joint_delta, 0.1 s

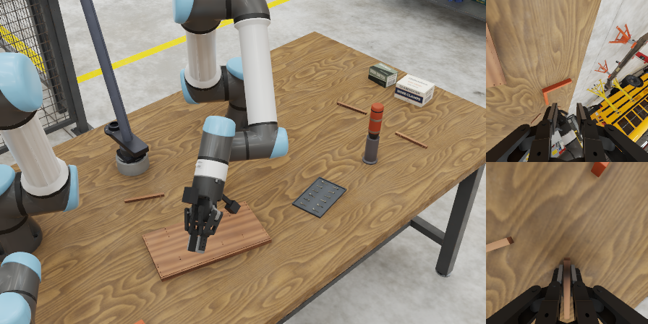R joints -31 19 120 139 90 30, 555 -559 27, 0 0 -100, 87 49 0, 9. L joints 33 27 111 186 73 -57, 528 -129 164, 43 -63 -65, 86 7 51, 30. Camera 1312 -627 1140, -60 49 -63, 65 76 -2

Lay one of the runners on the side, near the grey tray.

R501488496484500501491
